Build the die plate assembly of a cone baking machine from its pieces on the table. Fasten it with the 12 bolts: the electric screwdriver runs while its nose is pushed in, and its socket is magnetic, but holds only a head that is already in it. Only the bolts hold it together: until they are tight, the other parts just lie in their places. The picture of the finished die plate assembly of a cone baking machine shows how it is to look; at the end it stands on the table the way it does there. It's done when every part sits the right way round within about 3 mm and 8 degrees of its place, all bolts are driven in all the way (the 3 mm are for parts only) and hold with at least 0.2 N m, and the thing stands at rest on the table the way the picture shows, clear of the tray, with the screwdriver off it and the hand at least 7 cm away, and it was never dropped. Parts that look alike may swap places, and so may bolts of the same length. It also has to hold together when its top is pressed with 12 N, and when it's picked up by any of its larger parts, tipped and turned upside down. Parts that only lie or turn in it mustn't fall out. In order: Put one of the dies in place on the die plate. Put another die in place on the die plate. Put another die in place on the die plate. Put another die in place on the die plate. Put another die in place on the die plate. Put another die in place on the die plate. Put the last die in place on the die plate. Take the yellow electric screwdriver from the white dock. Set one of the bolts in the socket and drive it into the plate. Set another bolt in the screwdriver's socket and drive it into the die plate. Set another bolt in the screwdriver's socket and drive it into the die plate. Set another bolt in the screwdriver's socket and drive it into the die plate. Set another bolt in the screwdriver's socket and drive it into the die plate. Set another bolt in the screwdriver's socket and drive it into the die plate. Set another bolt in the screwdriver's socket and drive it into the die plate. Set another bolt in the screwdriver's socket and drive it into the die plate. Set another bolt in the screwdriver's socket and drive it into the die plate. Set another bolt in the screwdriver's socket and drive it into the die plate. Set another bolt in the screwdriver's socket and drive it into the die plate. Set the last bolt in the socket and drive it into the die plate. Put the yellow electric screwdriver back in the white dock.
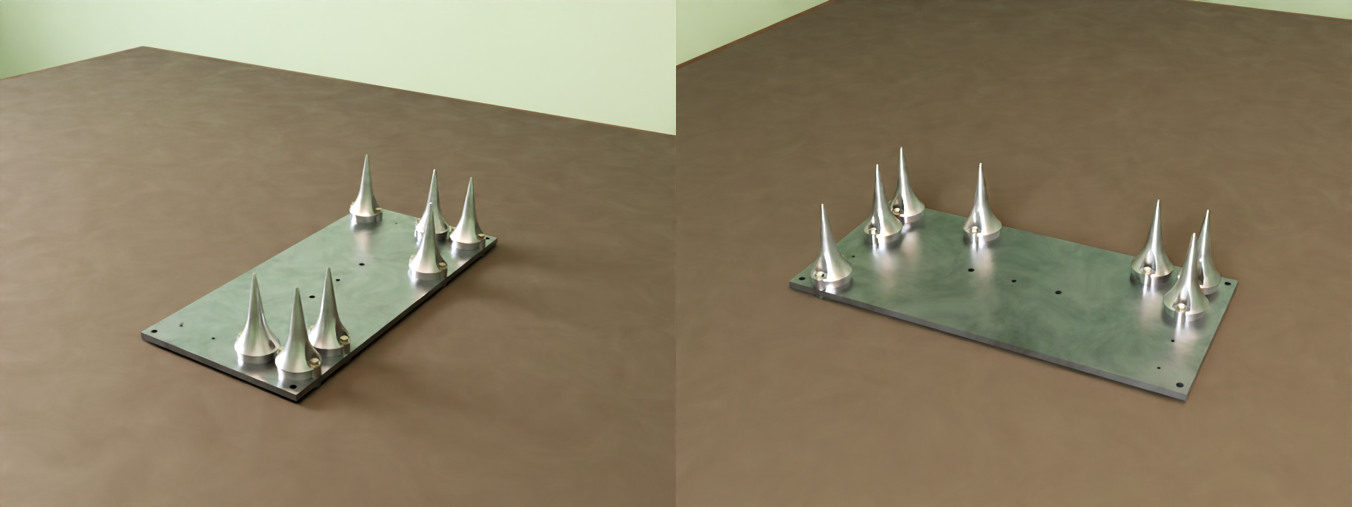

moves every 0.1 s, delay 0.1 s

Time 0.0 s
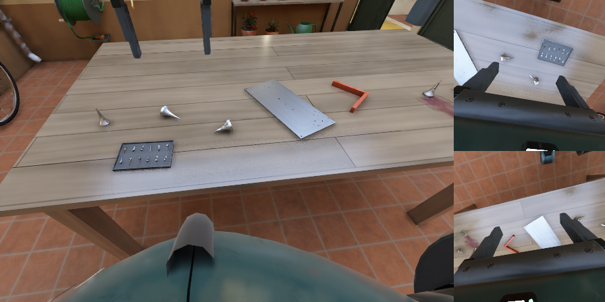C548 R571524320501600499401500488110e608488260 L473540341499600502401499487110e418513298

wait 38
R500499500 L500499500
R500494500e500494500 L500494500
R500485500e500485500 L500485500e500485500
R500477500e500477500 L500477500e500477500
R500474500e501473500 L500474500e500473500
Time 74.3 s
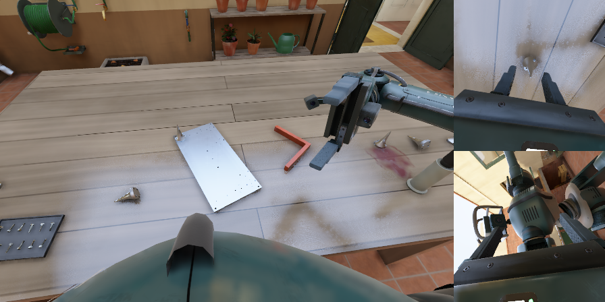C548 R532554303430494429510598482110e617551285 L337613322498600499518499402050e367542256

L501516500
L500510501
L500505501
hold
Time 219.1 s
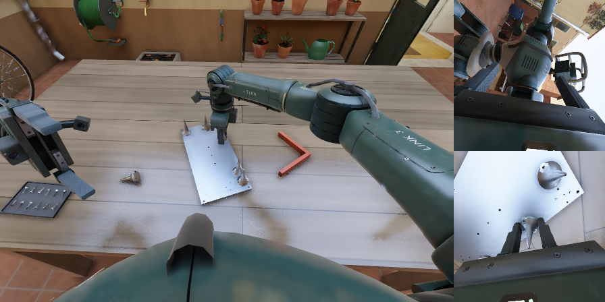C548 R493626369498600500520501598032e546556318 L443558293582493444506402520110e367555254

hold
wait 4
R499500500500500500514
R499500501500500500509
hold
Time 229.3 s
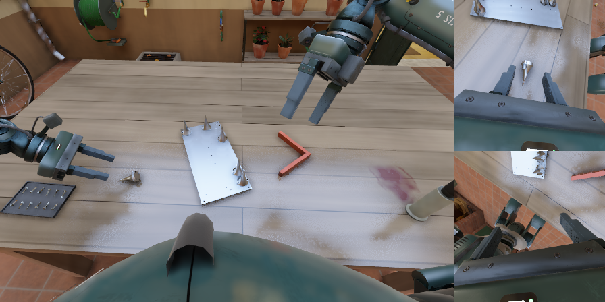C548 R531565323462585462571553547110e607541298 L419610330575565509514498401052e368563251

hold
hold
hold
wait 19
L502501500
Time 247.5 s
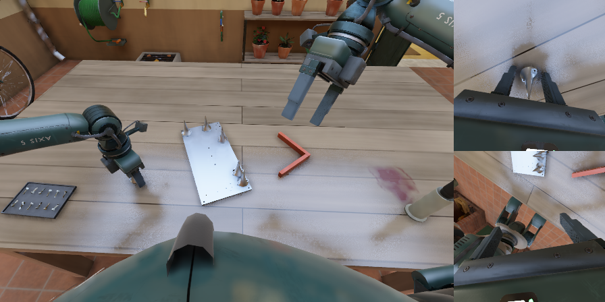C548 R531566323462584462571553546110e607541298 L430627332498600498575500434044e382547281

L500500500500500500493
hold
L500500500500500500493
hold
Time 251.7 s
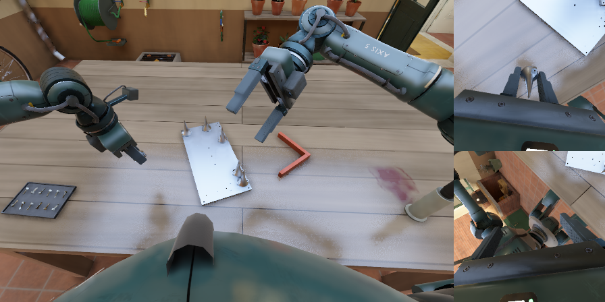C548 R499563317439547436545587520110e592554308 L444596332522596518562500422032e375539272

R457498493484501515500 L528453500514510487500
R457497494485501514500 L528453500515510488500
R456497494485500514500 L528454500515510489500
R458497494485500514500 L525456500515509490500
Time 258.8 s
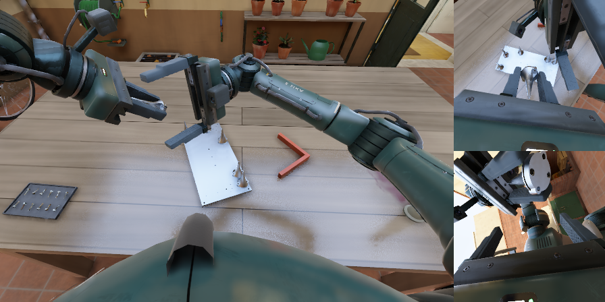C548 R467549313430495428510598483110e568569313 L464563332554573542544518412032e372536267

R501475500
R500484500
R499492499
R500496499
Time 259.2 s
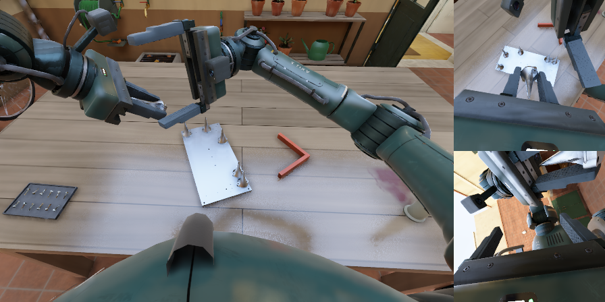C548 R468538312430495428510598483110e568564315 L464563332554573542544518412032e372536267

R500499500
hold
hold
hold
hold
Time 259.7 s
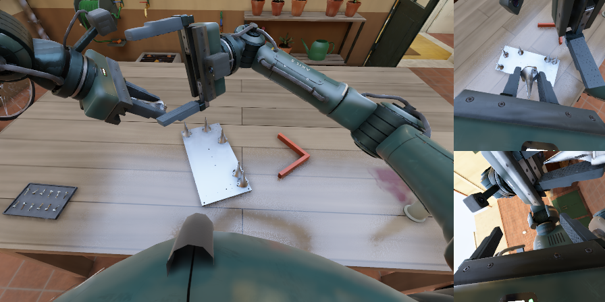C548 R468537312430495428510598483110e568563315 L464563332554573542544518412032e372536267

B500496496
B500491490
B500484482
B500479476
B499473470
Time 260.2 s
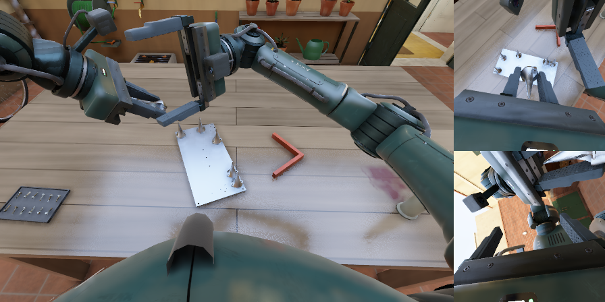C548 R468537312431495428510598483110e568563315 L464563332554573542544518412032e372536267

B499469466
B499466462
L500499500 B499464460
B499464459
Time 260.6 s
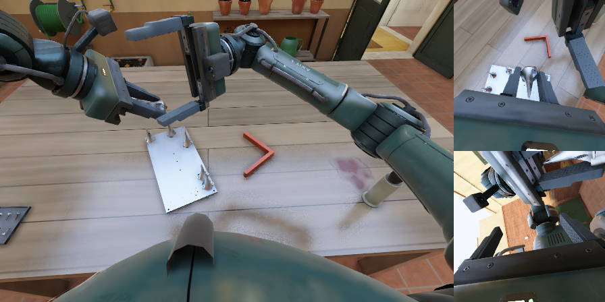C548 R468537312430495428510598483110e568563315 L464563332554573542544518412032e372536267

B499464459
B499465460
B499467463
B499471467
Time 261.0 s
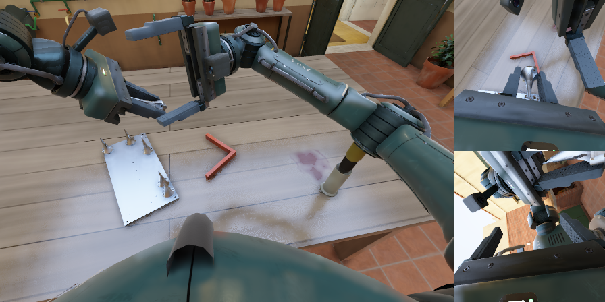C548 R468537312430495428510598483110e568563315 L464563332554573542544518412032e372536267

B499476472
B499481478
B500486485
B500492492
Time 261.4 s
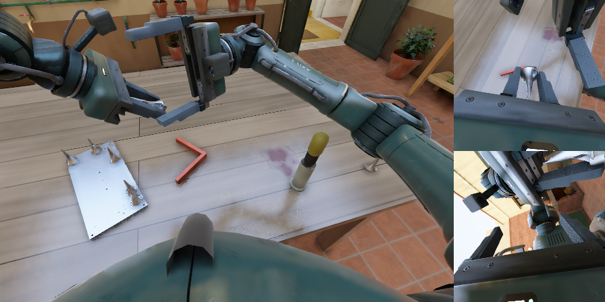C548 R467537312430495428510598483110e568563315 L464563332554573542544518412032e372536267

hold
hold
hold
hold
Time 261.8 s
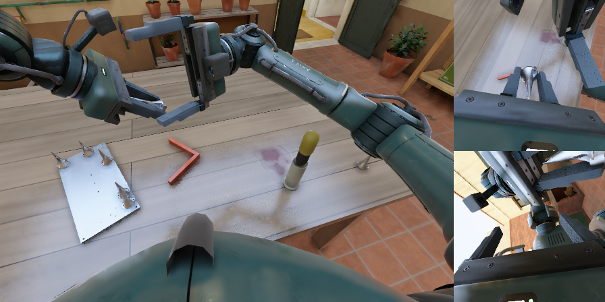C548 R468537312430495428510598483110e568563315 L464563332554573542544518412032e372536267

hold
hold
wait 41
R501501503502501500500 L499501500498499499500
R503502507505501501500 L496502501494496497500
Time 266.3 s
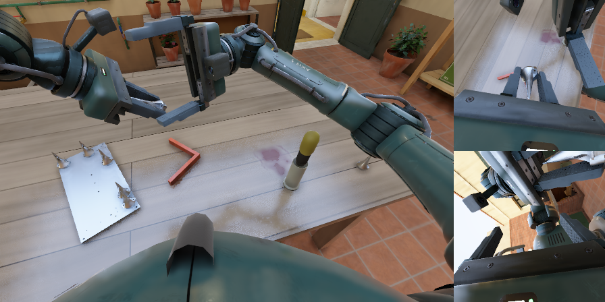C548 R468537312430495428510598483110e568563315 L464563332554573542544518412032e372536267

R507503515510503502500 L492505503487492494500
R511505523515504503500 L488508504481488491500
R515508532520506504500 L484510505474484489500
R517510539524506505500 L480512506468480488500
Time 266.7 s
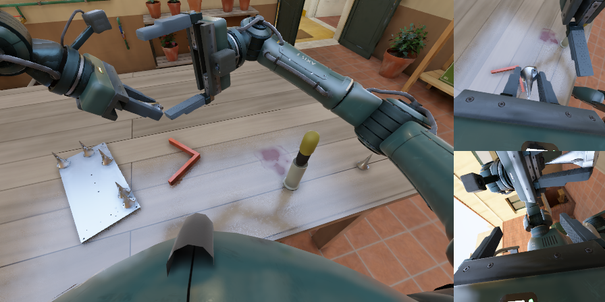C548 R471539319427504432506600499110e570560316 L460566333556576533556495418032e371537267

R518511542527506505500 L479513507465477488500
R517512543529506505500 L479514507464476490500
R517512544529505504500 L479513507464476492500
R519512545529504504500 L478513507464476493500e506499509
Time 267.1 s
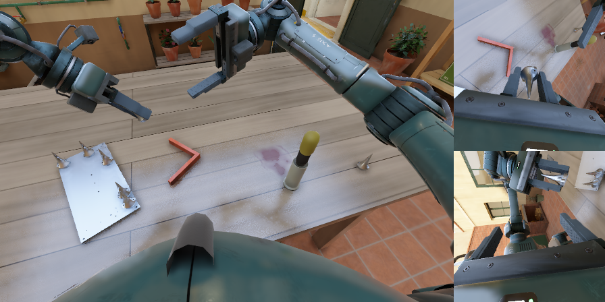C548 R478544334421521442501594533110e571556316 L452570336560578516573454448032e372539268

R521513542528503503500 L477514508464475496500
R524514538528502501500 L476514509466474499500
R529514532527501499500 L476514510467472503500
R534513525526499498500 L475513511469470506500
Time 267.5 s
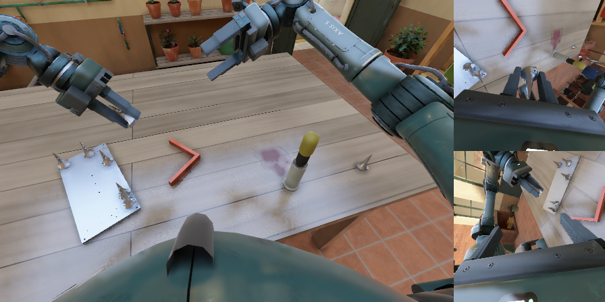C548 R487551351418539458500573568110e573552317 L443577340563578498577437506032e375540272

R539515518524497496500 L475514511470469508500
R542516514523496494500 L474515511471468509500
R544517512522495493500 L473515512472467510500
R546517511522494492500 L474515512473466511500
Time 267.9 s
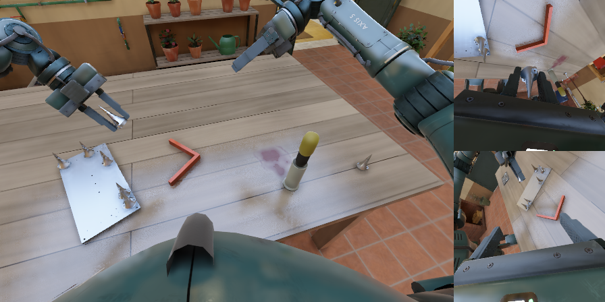C548 R502558360422556473500545589110e581549314 L432583345558581489567461563032e378538277

R546516507521492491500 L474515512474466512500
R544515503520492490500 L474515512475466512500
R543513497518491488500 L473514512477466513500
R543512490516489486500 L474514512481465515500e515495513
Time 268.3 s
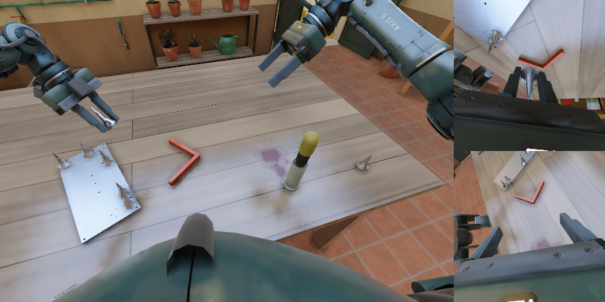C548 R522565363432572485494515599110e591548309 L421589350551585484529500596032e384537283

R542511481514488484500e527495482 L474514511485465517500
R541511474512488483500 L474514510489465518500
R540509471510487482500 L475513511492465518500
R540512471508486481500 L474517511495465518500
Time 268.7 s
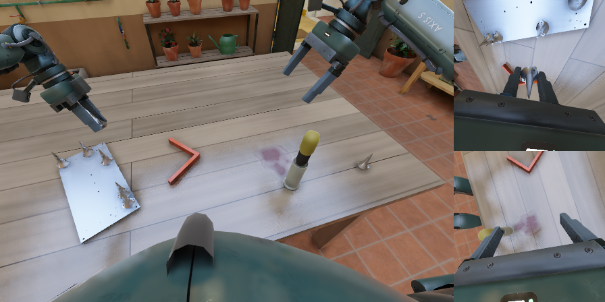C548 R540570356451587493479497598110e603546301 L410595355538592487476524594032e389534287

R540510472508485481500 L474515512497464518500
R540510471507485481500 L474514512499464517500
R537509473505486482500 L477511512501466515500
R532507477504488484500 L480510511502470512500
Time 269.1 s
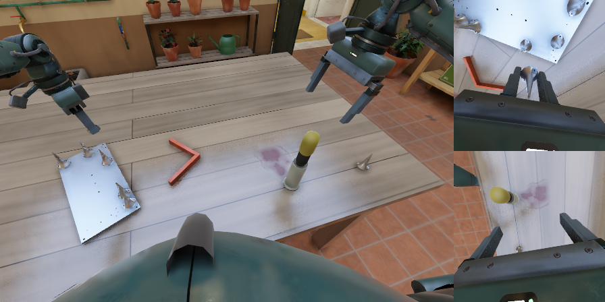C548 R558575344478598497458494591110e613545292 L399601359517598496428516567032e390533288

R525505482502491487500 L484507508502477509500
R516502488501494491500 L489505505502484506500
R508501494500497495500 L494502503501491504500
L498501502
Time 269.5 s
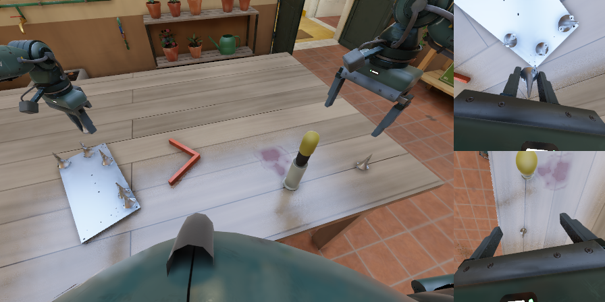C548 R569577336497600499445499584110e617543285 L392605363504600502408503538032e391532289

R501500499500500500500
hold
R500500500 L500500499
hold
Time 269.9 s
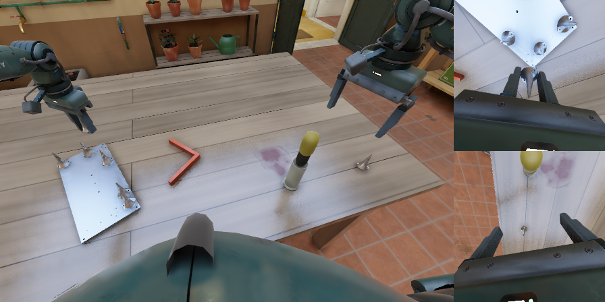C548 R570577335499600499445500583110e618543285 L391605363502600503407501536032e392532290

hold
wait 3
L500500500
L500503500
L500508500
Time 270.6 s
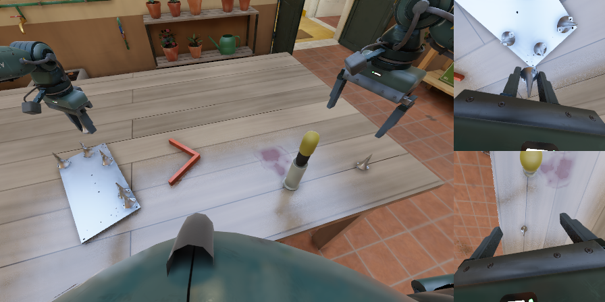C548 R570577335499600499445500583110e618543285 L391606363502600502407501536032e392533290

L500515500
L500520501
L500525501
L500527501
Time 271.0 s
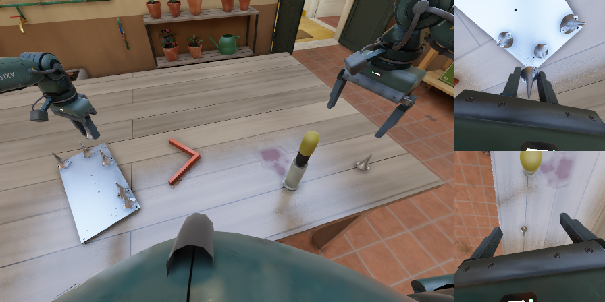C548 R570577335499600499445500583110e618543285 L391612363502600502407501536032e392536290

L500525500
L500520500
L499514500
L499509500
